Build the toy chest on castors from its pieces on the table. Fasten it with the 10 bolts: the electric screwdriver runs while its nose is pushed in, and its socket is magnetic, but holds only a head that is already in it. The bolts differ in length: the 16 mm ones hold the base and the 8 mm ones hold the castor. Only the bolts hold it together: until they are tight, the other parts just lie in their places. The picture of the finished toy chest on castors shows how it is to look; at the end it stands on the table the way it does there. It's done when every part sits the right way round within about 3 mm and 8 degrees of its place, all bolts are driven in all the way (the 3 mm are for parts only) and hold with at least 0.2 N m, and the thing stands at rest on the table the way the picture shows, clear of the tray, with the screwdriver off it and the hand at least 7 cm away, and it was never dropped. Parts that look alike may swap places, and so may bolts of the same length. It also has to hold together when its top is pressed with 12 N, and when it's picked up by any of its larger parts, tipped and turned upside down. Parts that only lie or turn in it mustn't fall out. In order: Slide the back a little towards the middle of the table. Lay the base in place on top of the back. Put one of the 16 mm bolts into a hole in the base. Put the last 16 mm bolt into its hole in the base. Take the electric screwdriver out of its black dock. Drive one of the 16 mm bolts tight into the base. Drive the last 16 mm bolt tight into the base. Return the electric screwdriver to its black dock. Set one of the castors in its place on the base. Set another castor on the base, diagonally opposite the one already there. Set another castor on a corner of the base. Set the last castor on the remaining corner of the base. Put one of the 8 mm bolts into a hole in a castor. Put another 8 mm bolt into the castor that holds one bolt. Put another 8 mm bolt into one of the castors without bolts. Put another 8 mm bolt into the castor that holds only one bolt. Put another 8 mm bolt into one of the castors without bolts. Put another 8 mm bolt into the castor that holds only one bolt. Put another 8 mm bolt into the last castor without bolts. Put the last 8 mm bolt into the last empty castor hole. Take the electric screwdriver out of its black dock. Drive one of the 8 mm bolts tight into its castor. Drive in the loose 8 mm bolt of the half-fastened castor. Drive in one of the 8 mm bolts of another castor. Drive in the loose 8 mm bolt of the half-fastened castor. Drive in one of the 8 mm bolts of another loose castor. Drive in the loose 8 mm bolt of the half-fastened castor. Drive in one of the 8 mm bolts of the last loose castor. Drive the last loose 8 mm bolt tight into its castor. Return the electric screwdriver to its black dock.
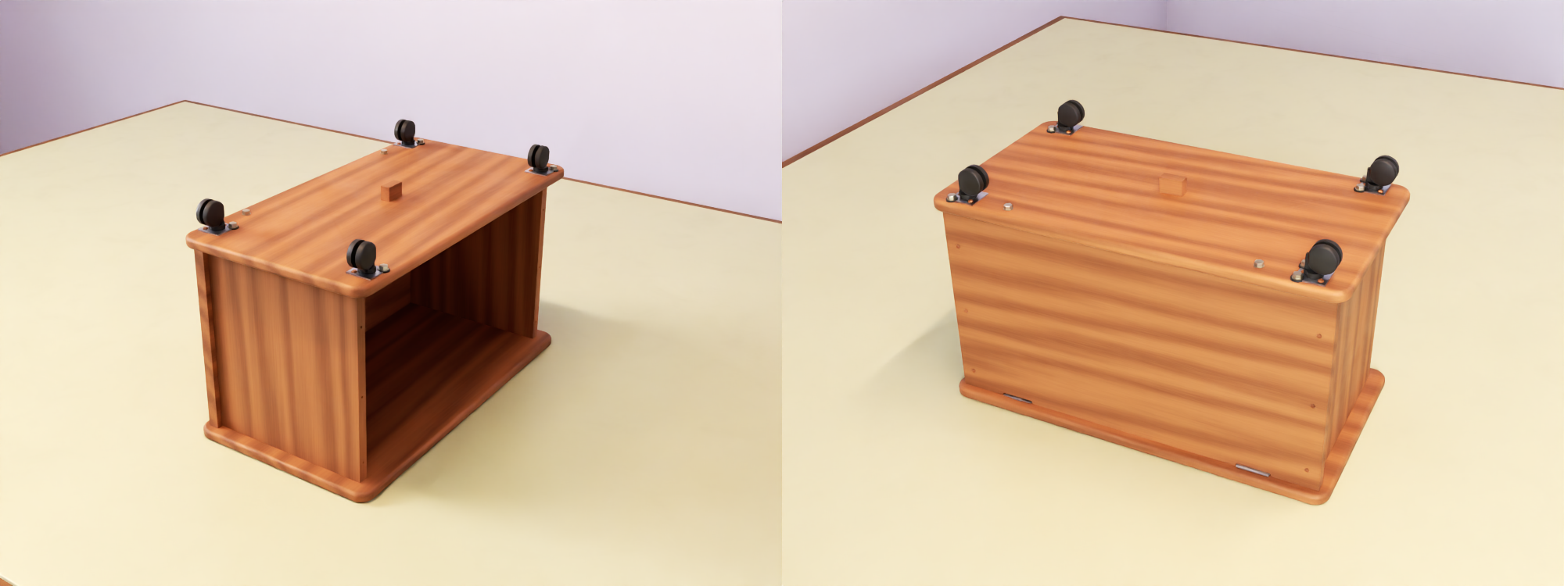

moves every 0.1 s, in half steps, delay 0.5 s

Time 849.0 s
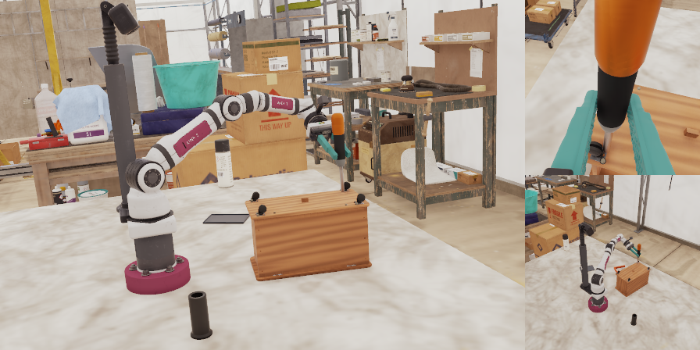C513 R549583645532546417406505466029

hold
hold
hold
hold
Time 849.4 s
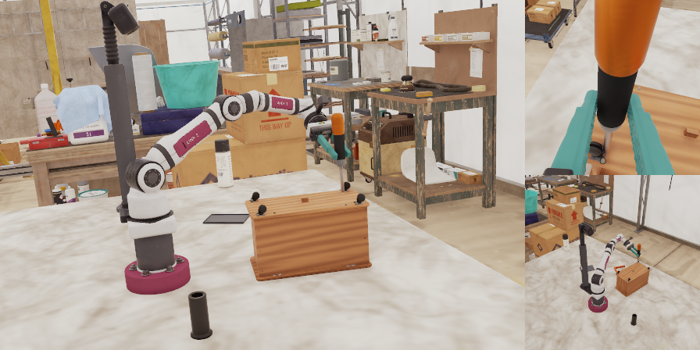C513 R549583645532546417406505466029

hold
hold
hold
R499506498
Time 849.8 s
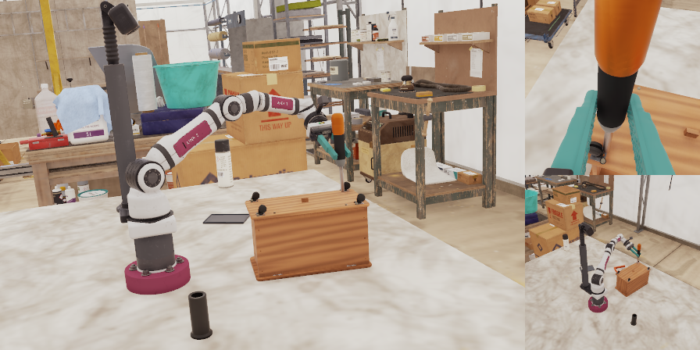C513 R549583645532546417406505466029

hold
R499504498
R500502500
R500502500
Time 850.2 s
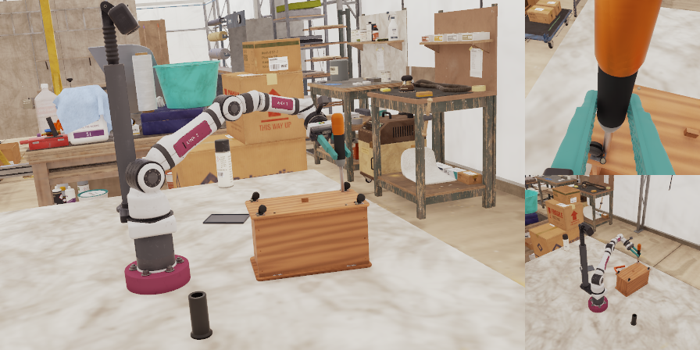C513 R549583645532546417406505466029

R497500499
R497498499
R498496501
R498490501
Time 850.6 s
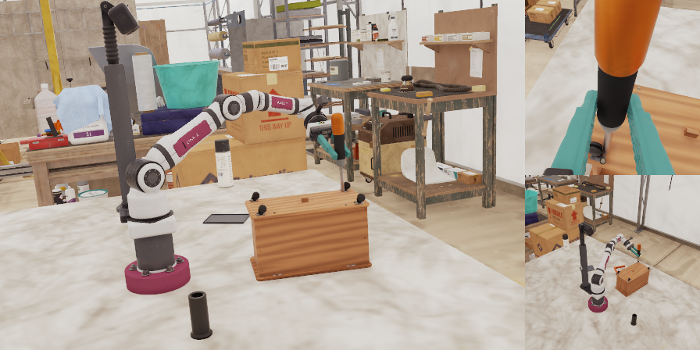C513 R549583645532546417406505466029

R498484501
R500472500
R498464501
R486460497
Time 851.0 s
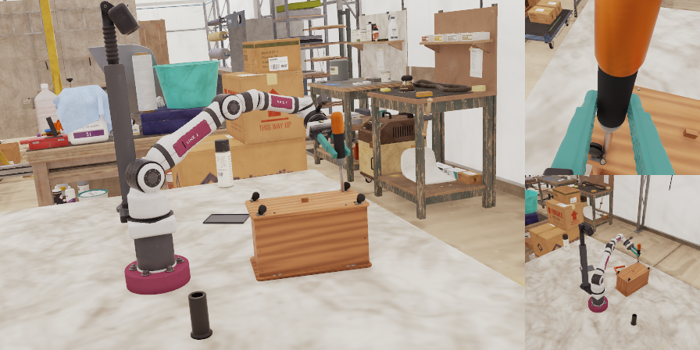C513 R549582645532546417406505466029

R471458496
R448460491
R429464488
R412470484
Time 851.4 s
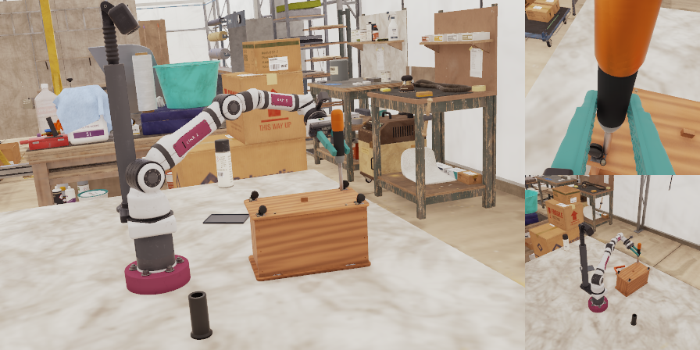C513 R548579645531547417406504467029

R398478482
R390486483
R384494482
R382502483
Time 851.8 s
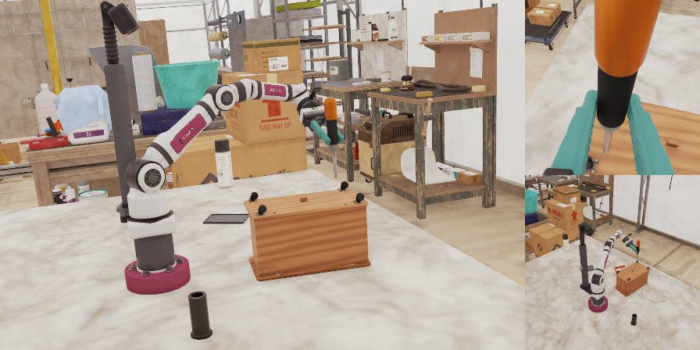C513 R543571644532546418406505466029

R383510484
R392516486
R403524488
R420526489
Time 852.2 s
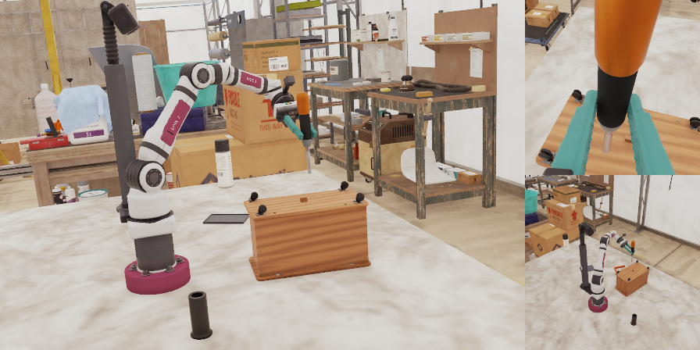C513 R523566641534546418407506465029

R437524489
R457520490
R475514495
R489508498
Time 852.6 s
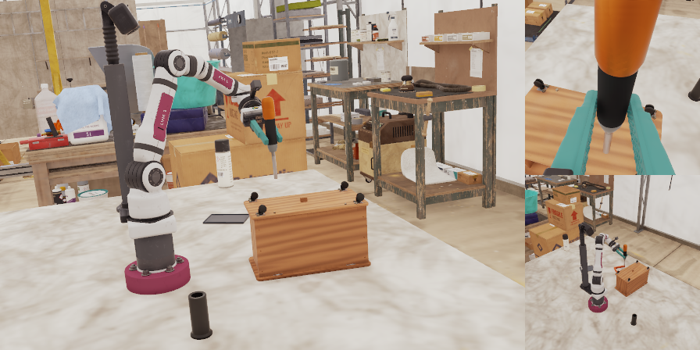C513 R500568638534546418407506465029

hold
hold
hold
hold
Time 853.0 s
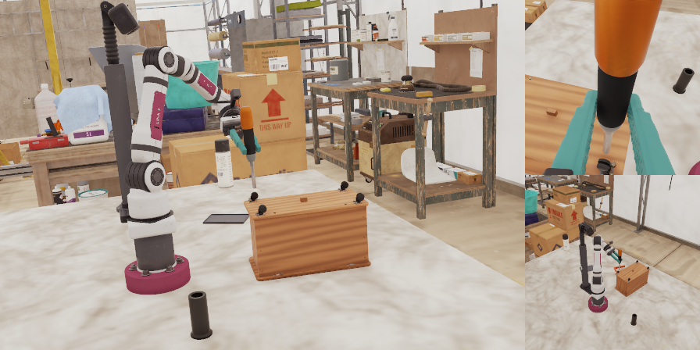C513 R487573636533546418406505466029

hold
hold
hold
hold
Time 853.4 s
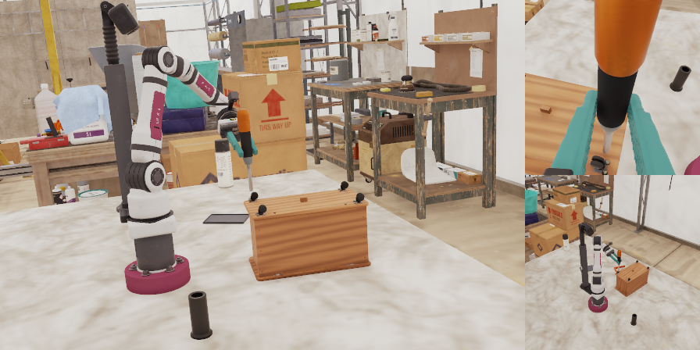C513 R485574635532547418406505466029

hold
hold
hold
hold
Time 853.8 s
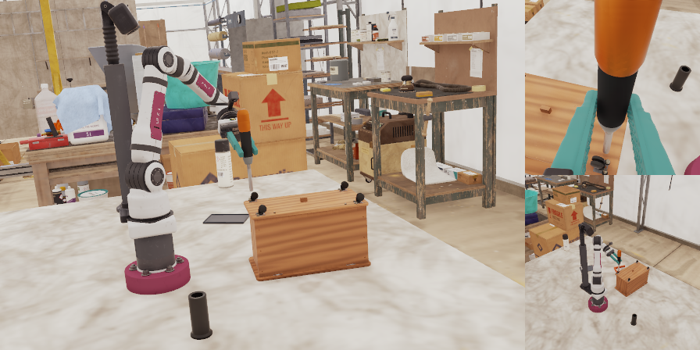C513 R485574635532547418406505466029

hold
hold
hold
hold
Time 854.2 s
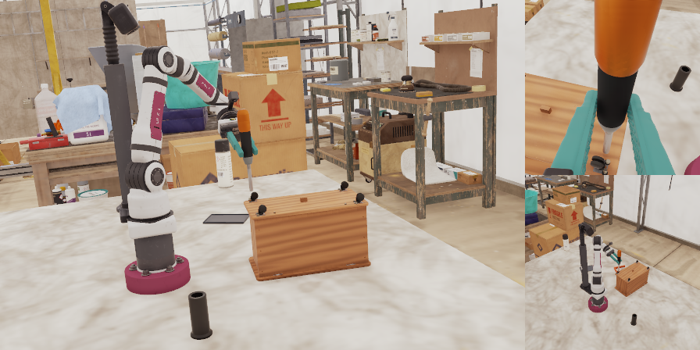C513 R485574635532547418406505466029

hold
hold
hold
hold
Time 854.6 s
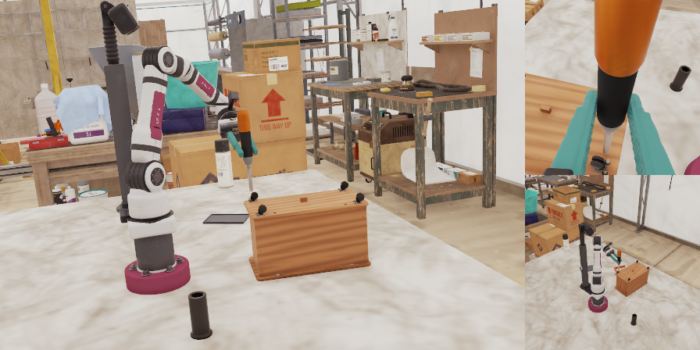C513 R485574635532547418406505466029

hold
hold
hold
hold
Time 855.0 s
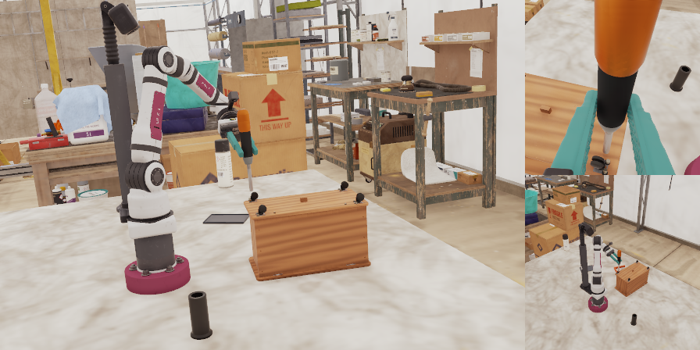C513 R485574635532547418406505466029

hold
R499502503
R498506504
R493510504
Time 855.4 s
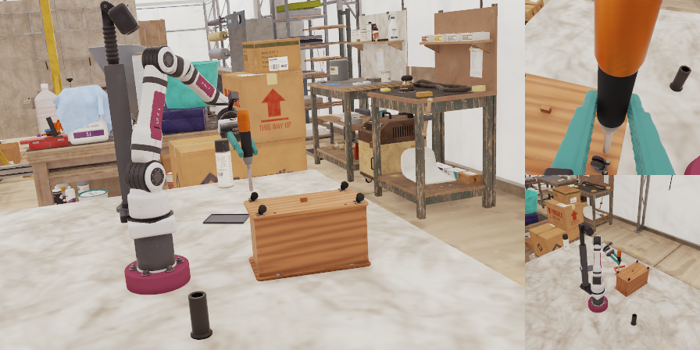C513 R485574635532547418406505466029

R492514503
R493514504
R495514503
R498512501
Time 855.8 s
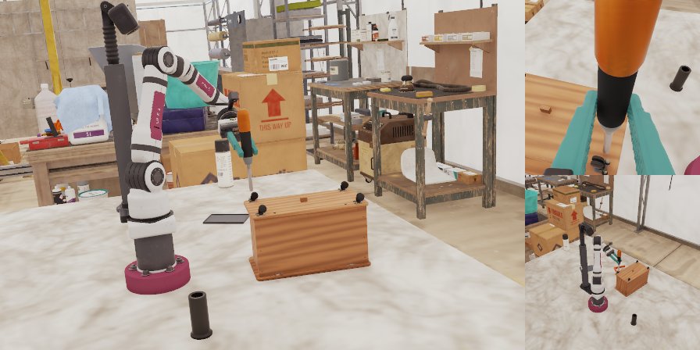C513 R485574636532547418406505466029

R500510500
R500508500
hold
R498502501
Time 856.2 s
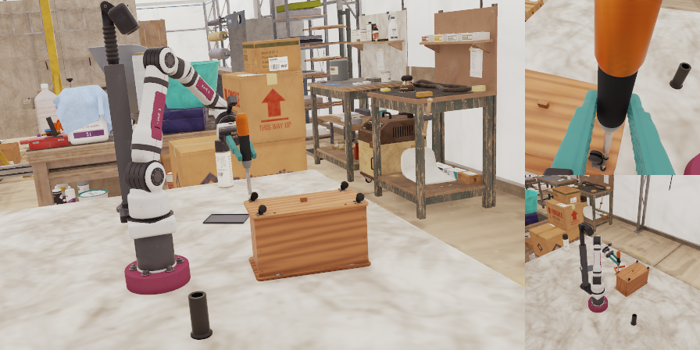C513 R484577636532547417406505466029

hold
hold
hold
hold
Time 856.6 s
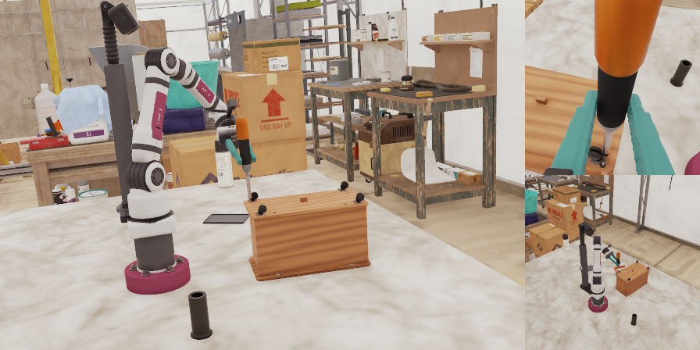C513 R484580637532547418406505466029

hold
hold
hold
hold
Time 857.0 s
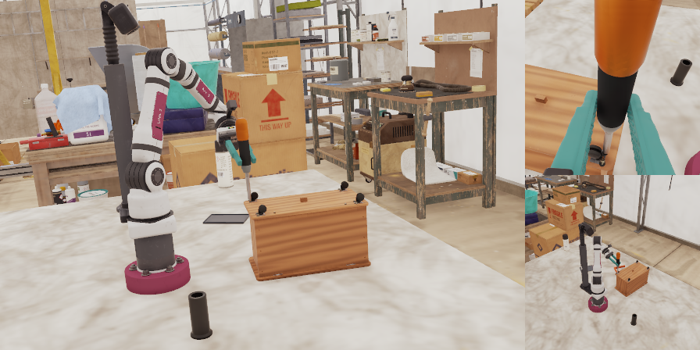C513 R484580637532547418406505466029

R500500500
R501502502
R501504502
R500504500
